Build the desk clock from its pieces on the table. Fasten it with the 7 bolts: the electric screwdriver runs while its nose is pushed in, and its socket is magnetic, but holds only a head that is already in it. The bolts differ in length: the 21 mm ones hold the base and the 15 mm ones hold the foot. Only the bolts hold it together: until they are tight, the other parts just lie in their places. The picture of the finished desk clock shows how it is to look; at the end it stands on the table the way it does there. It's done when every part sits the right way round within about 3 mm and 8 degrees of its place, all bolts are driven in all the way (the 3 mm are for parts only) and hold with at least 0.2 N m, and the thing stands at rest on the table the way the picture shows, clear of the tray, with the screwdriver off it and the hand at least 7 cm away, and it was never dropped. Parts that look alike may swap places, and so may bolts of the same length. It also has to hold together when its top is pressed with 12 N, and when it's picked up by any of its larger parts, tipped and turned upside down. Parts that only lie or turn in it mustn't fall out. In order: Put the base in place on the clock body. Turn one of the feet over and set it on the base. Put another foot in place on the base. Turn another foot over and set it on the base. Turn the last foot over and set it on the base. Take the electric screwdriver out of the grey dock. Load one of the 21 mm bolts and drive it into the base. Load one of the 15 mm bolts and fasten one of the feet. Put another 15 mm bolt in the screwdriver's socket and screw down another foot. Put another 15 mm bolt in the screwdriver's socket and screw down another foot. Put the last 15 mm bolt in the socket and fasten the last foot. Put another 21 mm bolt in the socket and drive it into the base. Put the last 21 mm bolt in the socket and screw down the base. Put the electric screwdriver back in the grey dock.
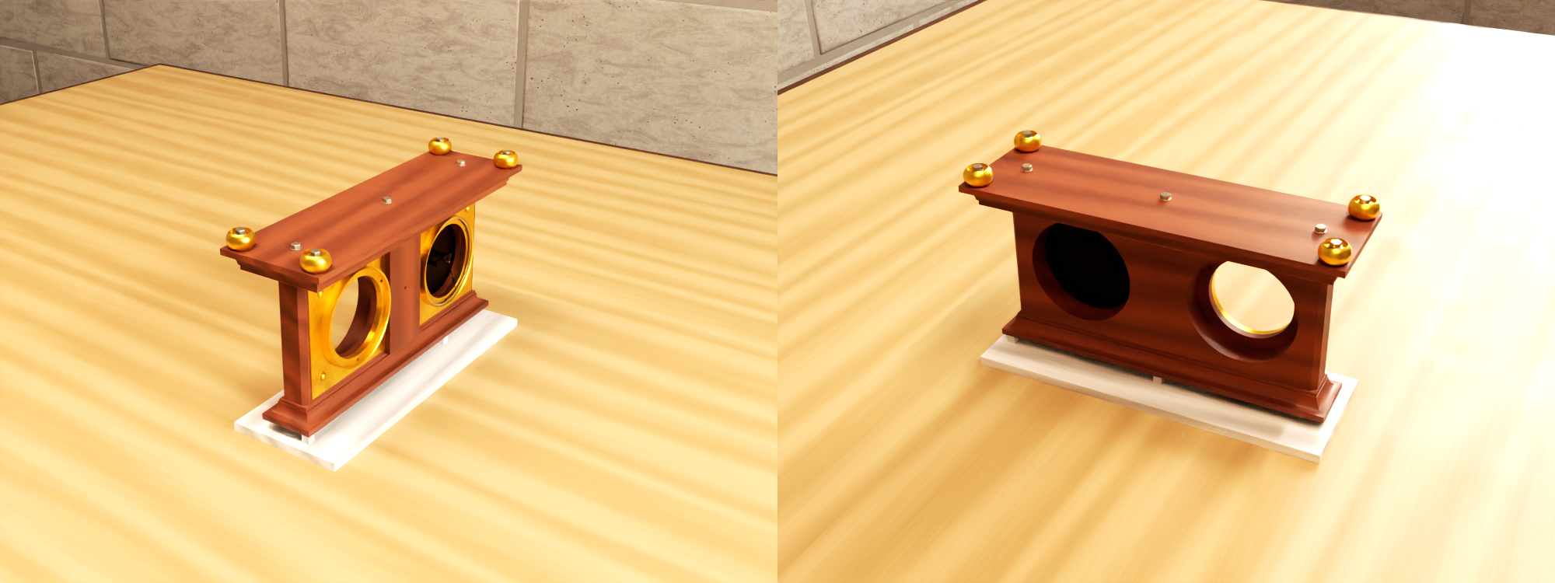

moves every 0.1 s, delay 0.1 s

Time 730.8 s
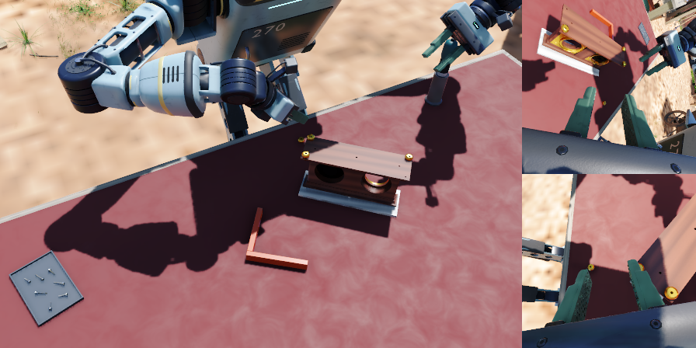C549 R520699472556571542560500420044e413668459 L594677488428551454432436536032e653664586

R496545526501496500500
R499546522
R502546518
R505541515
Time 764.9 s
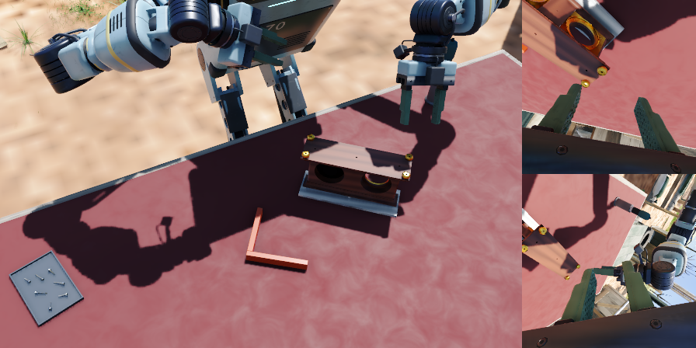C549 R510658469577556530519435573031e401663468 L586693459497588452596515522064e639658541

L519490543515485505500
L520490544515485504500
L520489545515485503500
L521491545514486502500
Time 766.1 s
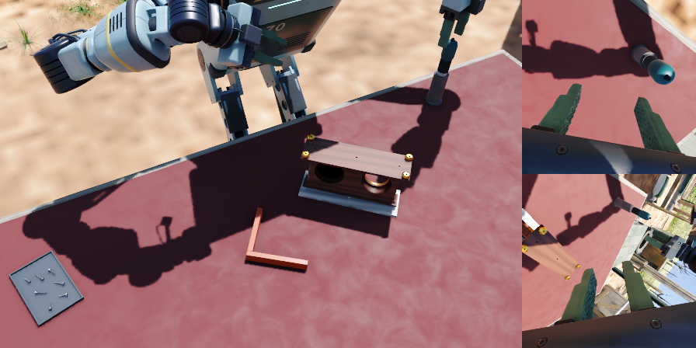C549 R510658469577556530519435573031e401663468 L614680518500600499569501572064e652651581

Re500500500 L518507537
L513514524
L507518513
L503514504
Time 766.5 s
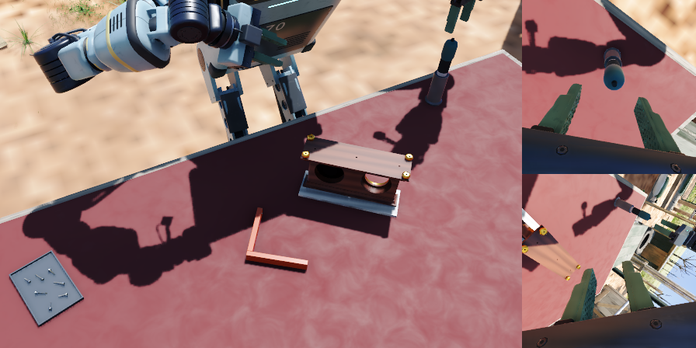C549 R510658470577556530519435573031e401663468 L622683534500600499569501572064e651656600

L501509501
L501504500
hold
hold
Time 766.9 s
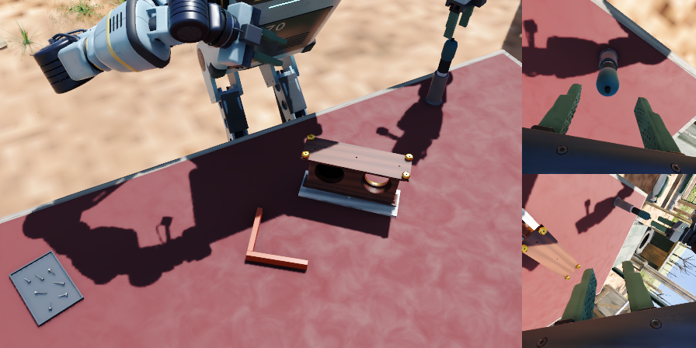C549 R510658469577556530519435573031e401663468 L623687535500600500569500572064e651657603

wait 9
L500502500
L499506499
L499512499
L499520499e499501505
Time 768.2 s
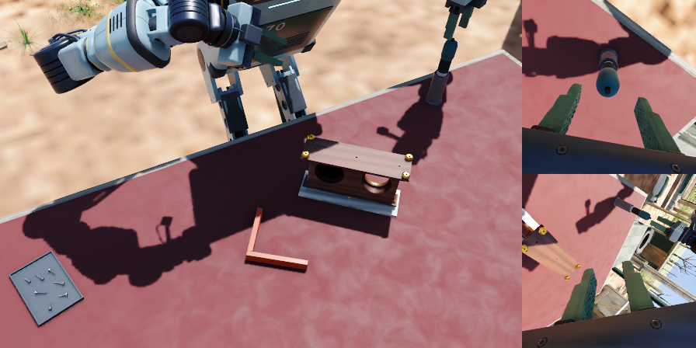C549 R510658469577556530519435573031e401663468 L622688535500600500569500572064e651657603

L500526500
L500528500
L500527500
L500521500
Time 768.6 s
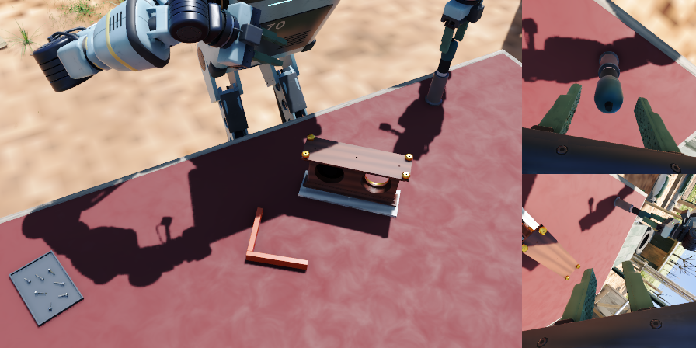C549 R510658469577556530519435573031e401662468 L622699535500600500569500572064e650659605

L500516500
L500512500
L500509500
L500506500
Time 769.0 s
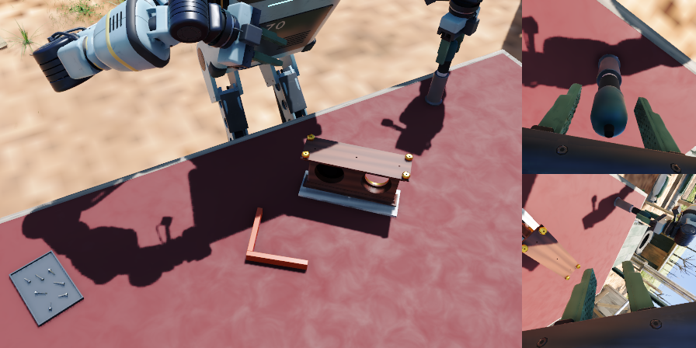C549 R510658469577556530519435573031e401662468 L622707535500600500569500572064e650661606

L500504500
L500503500
L500502500
hold
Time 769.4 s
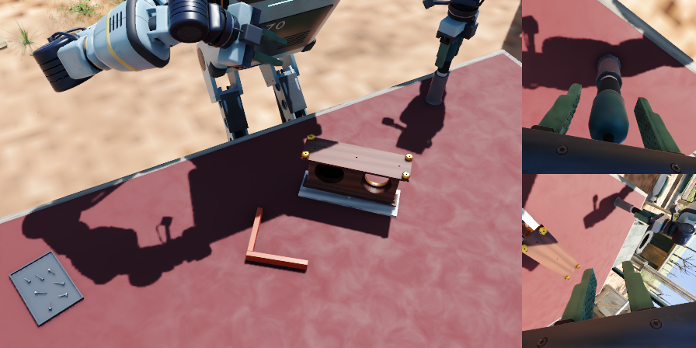C549 R510658469577556530519435573031e401662468 L622709535500600500569500572064e650661607

hold
L500500500500500500460
L500500500500500500460
L500500500500500500460
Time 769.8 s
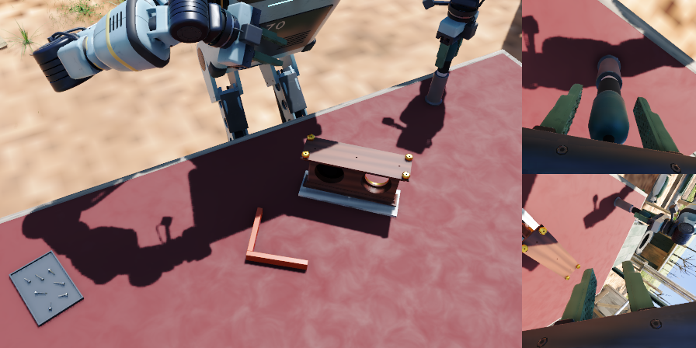C549 R510658469577556530519435573031e401662468 L622709535500600500569500572054e650661607

L500500500500500500460
hold
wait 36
R499501499501501501500 L500498500
R498504498502502502500 L500494500
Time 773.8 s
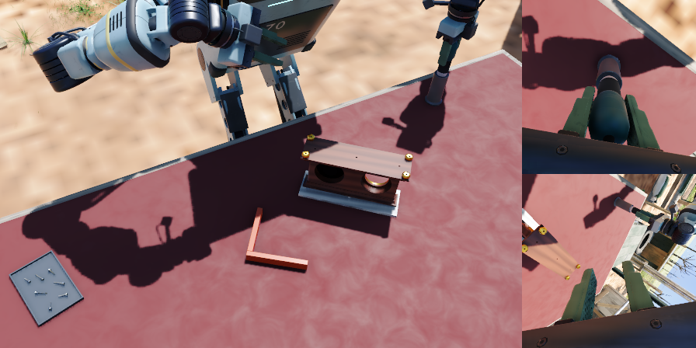C549 R510658469577556530519435573031e401662468 L622709535500600500569500572034e650661607

R497508496505504504500 L499486500
R494514493508507508500 L499475500
R492519488510510511540 L500466499
R490524485513513513540 L500458499
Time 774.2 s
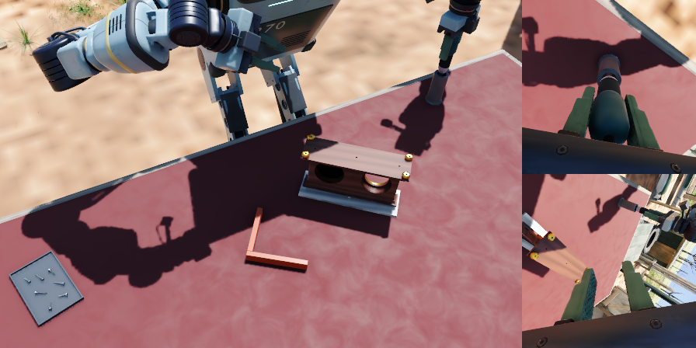C549 R509661468575560529529431567031e401662469 L622703535500600500569500572034e650660606

R488528483515515515540 L503455496
R487530482515517516540 L508456490e502486482
R487531482514518516540e499503501 L515467482
R486532482513518516534 L524487471e502494476
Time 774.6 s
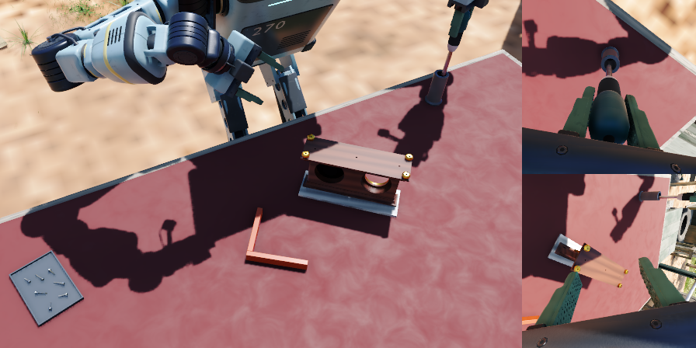C549 R504673460567569527556429542075e400663470 L624685533500600500569500572034e651656600

R486533482513518516500 L528503466
R486530481512519515500 L527507467
R486531482511520515500 L522509473
R486531482511520515500 L518507478
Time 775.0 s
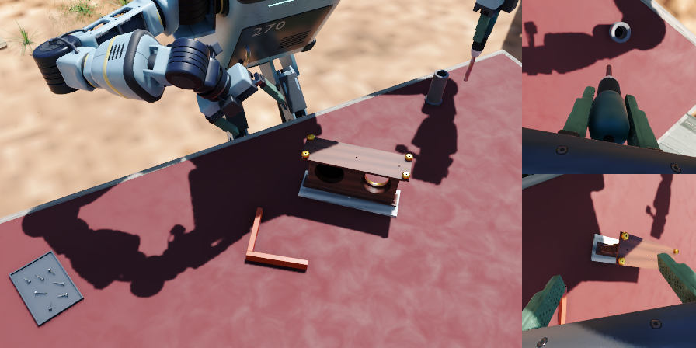C549 R498687452556579524580440509109e399664470 L635683520499600500569500572034e652655590

R486531481510520514500 L514505484
R486531481509521514500 L509504489
R486530482508522514500 L504502494
R486530482507522514500
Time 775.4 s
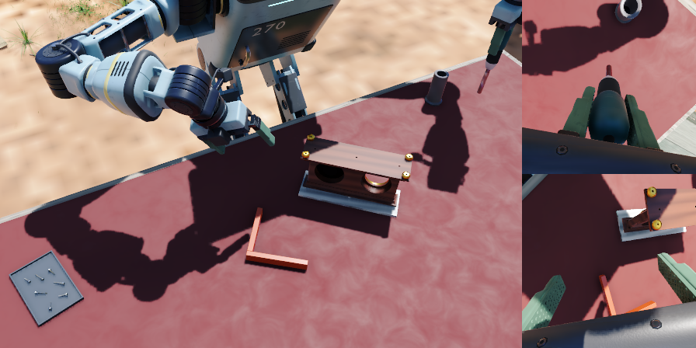C549 R492701444545587522588461474109e401666469 L641685512500600500569500572034e652655584

R486530482507522514500
R487529481506523514500
R487528482505522513500e506501495
R488525485504520511500 Le500496501
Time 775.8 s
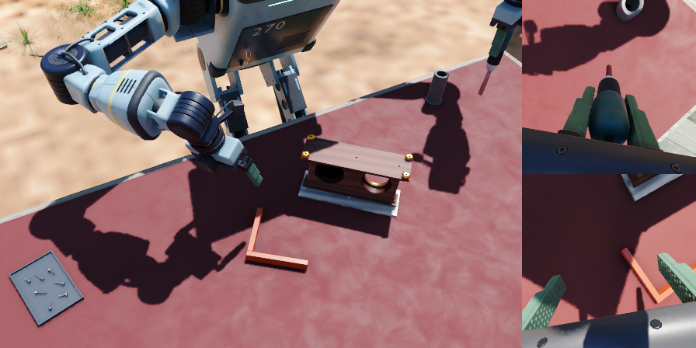C549 R486714436532593518579484442109e403669467 L641686512500600500569500572034e652655584

R490520488502518509500
R493516491501514508500
R494513493501510506500
R496507495501507504500 L501499500
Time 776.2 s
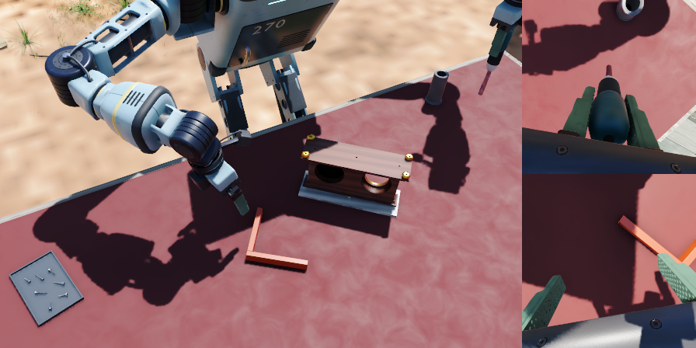C549 R482723430523596515562497422109e405669465 L641686512500600500569500572034e652655584

R498504497500504502500
R499501499500502501500
hold
hold
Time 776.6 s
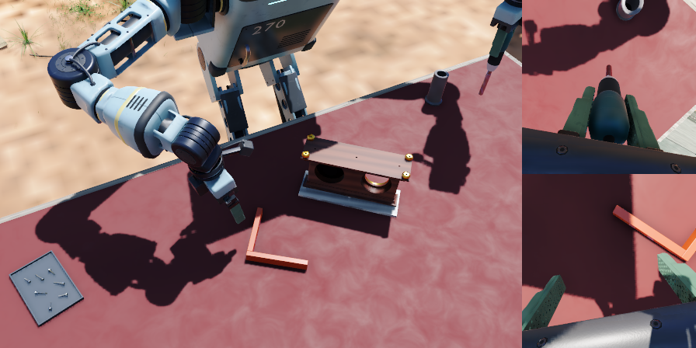C549 R481725429520597514556501417109e406669465 L642686512500600500569500572034e652655584

R500500500
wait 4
B500499500
B500496500
B500492500
B500489500
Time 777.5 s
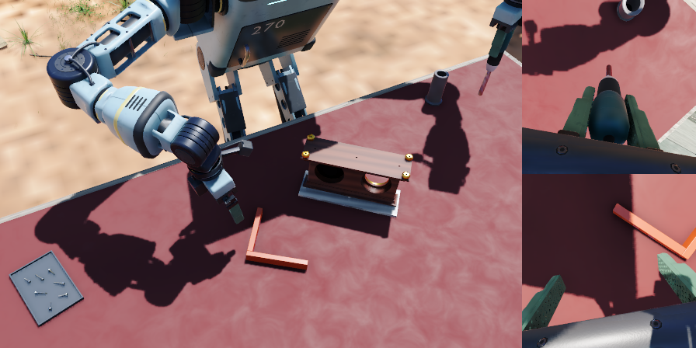C549 R480725428520597514556501417109e406669464 L641686511500600500569500572034e652655584

B500486500
B500483500
B500480500
B500477500
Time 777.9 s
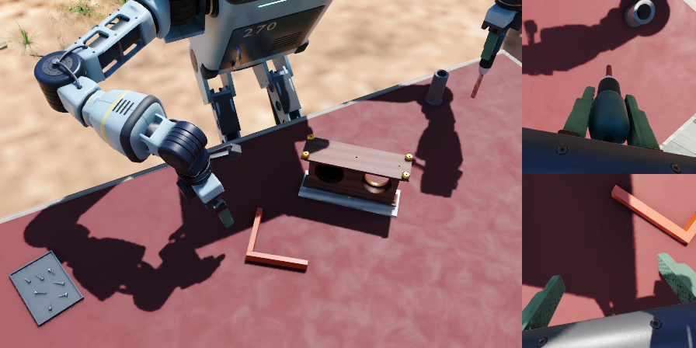C549 R474725425520597514556501417109e400669462 L635686508500600500569500572034e646655581

L499499500 B500474500
B500472500
B500470500
B500469500
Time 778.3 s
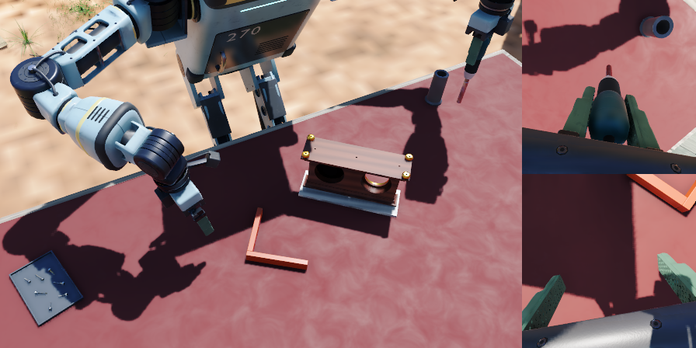C549 R463725420520597514556501417109e390669457 L624686503500600500569500572034e636655577

B500467500
B500465500
B500463500
B500462500
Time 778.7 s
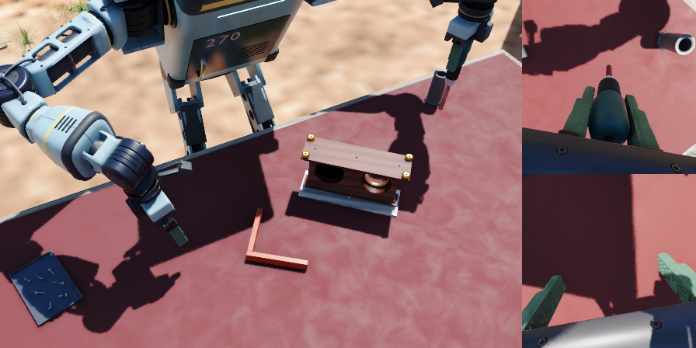C549 R450725413520597514556501417109e377669450 L611686497500600500569500572034e623655570

B500462500
B500462499
B500461499
B500461500
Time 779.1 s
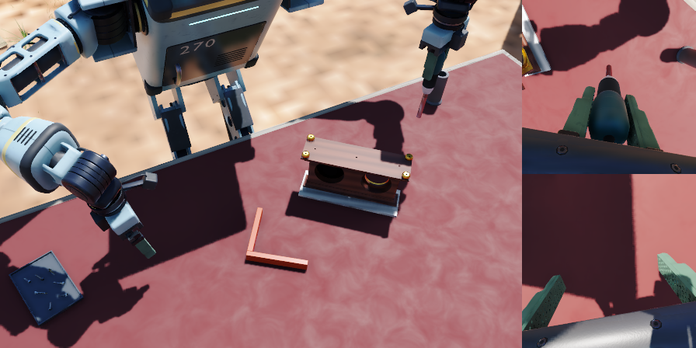C549 R434725406520597514556501417109e362669443 L595686489500600500569500572034e608655563

B500462500
B500463500
B500464500
B500465500
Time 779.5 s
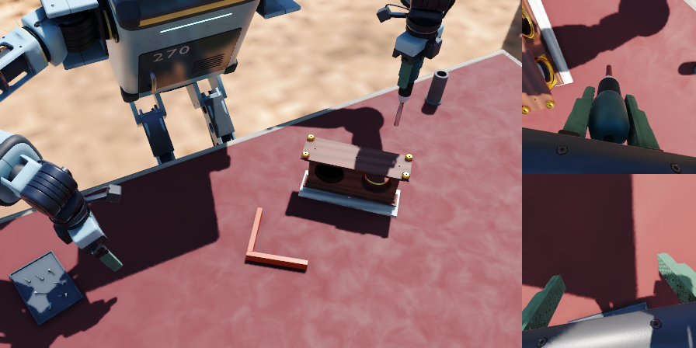C549 R419725399520597514556501417109e347669436 L580686482500600500569500572034e593655555

B500466500
B500468500
B500470500
B500472500
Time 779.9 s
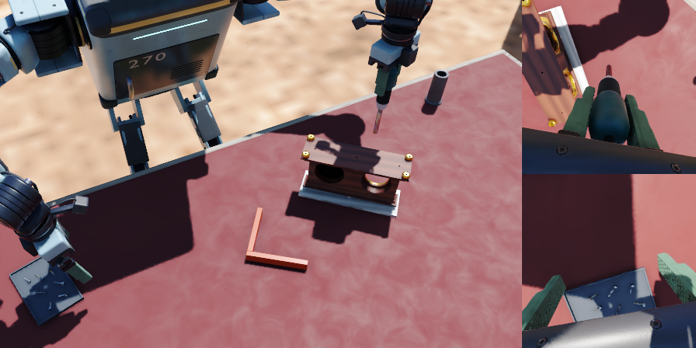C549 R406725392520597514556501417109e333669429 L567686475500600500569500572034e579655548

B500475500
B500478500
B500480500
B500483500
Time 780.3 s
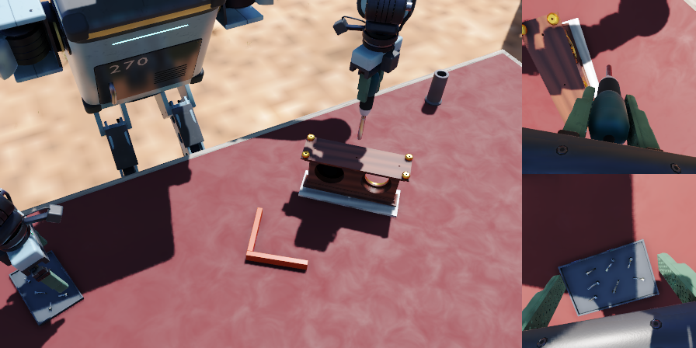C549 R396725387520597514556501417109e323669424 L557686470500600500569500572034e569655543

B500486500
B500489500
B500492500
B500495500
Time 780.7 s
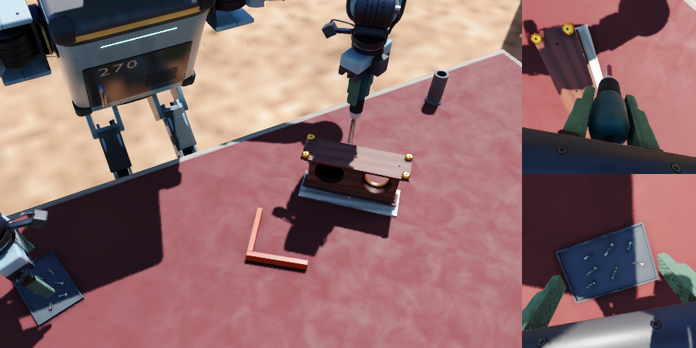C549 R391725385520597514556501417109e317669421 L552686468500600500569500572034e563655541

hold
hold
hold
hold
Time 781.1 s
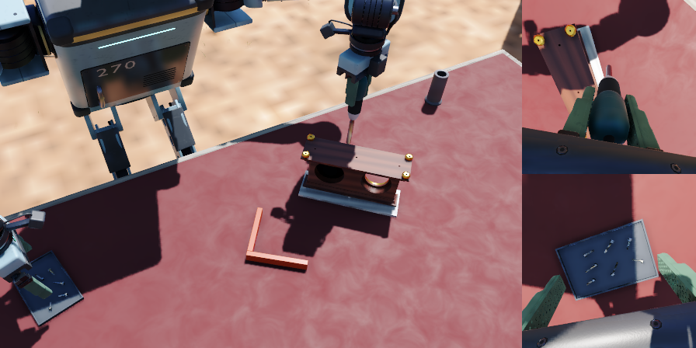C549 R390725385520597514556501417109e316669421 L552686468500600500569500572034e562655540

hold
hold
hold
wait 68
R500501500500502501500 L500497500500498500500
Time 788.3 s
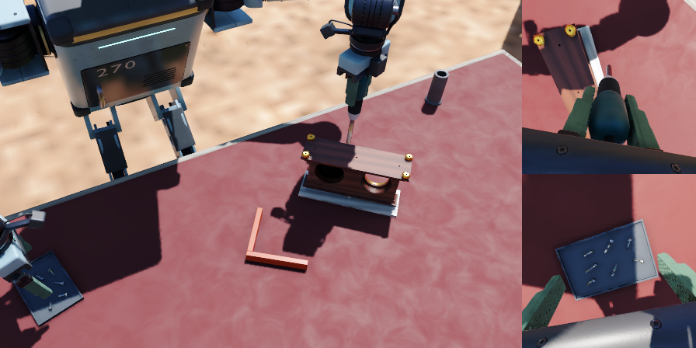C549 R390725385520597514556501417109e316669421 L551686468500600500569500572034e562655540

R500501501500505502500 L501494500500496500500
R501503502500510504500 L502488498500491500500
R501505503500517506500 L503483496500485500500
R502508504500524508500 L501479494500479500500
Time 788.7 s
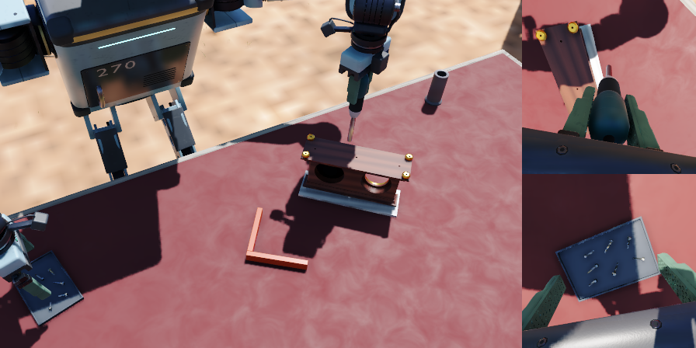C549 R391726385517598512549502413109e316670420 L552683467500600500564500577034e562654539

R502510506499529510460 L497476491500473500500e497485488
R502511506498530510460 L493476487500470500500e495476488
R502511505497528509460e508501495 L490478485500469500500e494476486
R502511504497523507460 L486480483500468499500e493477484
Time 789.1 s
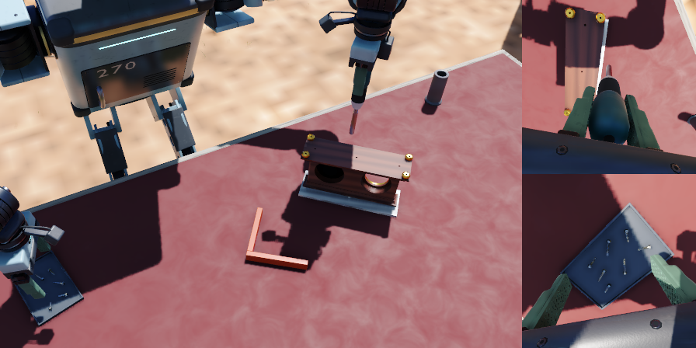C549 R391730387507600506509505401087e318671419 L551674463499600500530500595034e561647534

R503512502497517505460 L482484481500468499500e492477482
R500514502499511503460 L479487479500469500500
R500509500499504501465 L478488478499470500500
R500507501 L476492478500470500500
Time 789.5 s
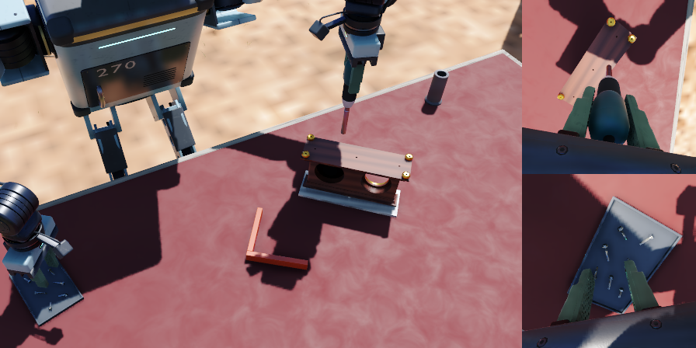C549 R392735388500600501482501402029e321672417 L544666455500600500482500598034e558638526

L474493478500471500500e489487477
L472496477500472500500
L470498477499472500500
L469500477499473500500e485490476
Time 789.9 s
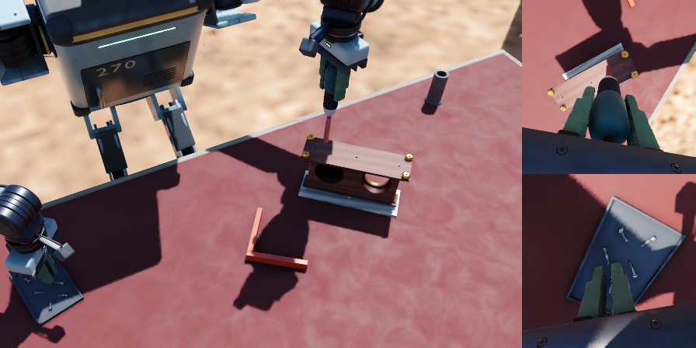C549 R392737388499600500481500402008e322672417 L532664445500600500442500581034e553633515

L468501477500474500500
L467502477500475501500
L467504477500476501500
L467507477500476500500e480493475
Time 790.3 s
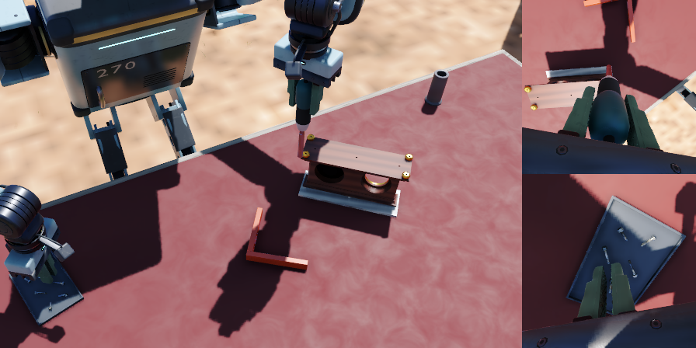C549 R392737388499600500481500402008e322673417 L518664434500600500414500552034e546629504

L466509476500477500500
L468511478499480500500
L472515482499483500500
L479518487500487500500
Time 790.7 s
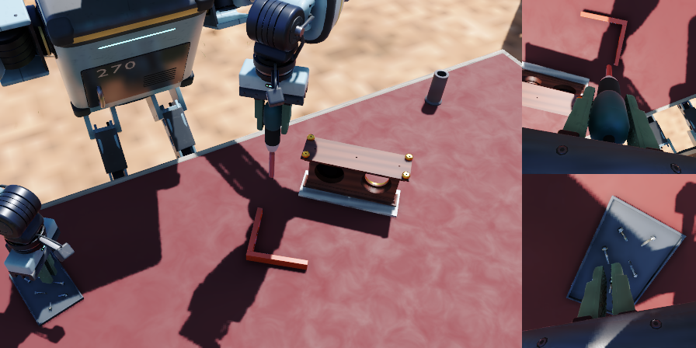C549 R392737388499600500481500402008e322673417 L504669424500600500402500520034e537628492

L487520491500492500500e493504490
L494517495
L498511499
L500506501500500500500
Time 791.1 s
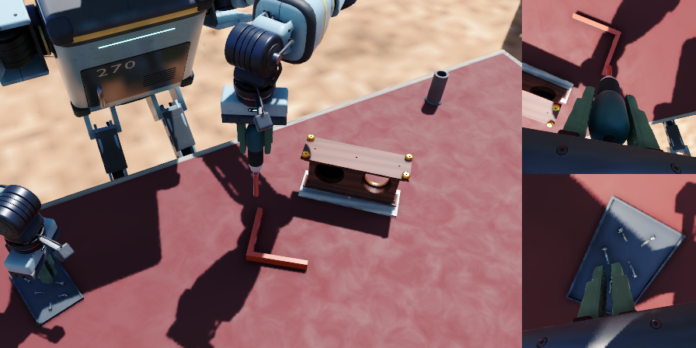C549 R392737388500600500481500402008e322673417 L497677420501600499400501507034e533630487

hold
hold
L500499500
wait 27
R502502500
R503504499
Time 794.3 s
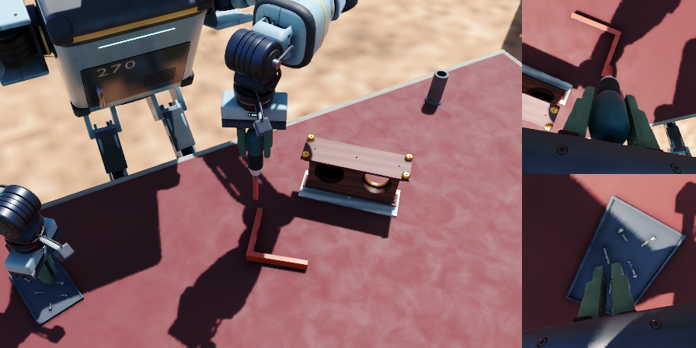C549 R392737388499600500481500402008e322673417 L497679420501600499400501507034e534631487

R504505499
R503504499
R503504500
R503505500
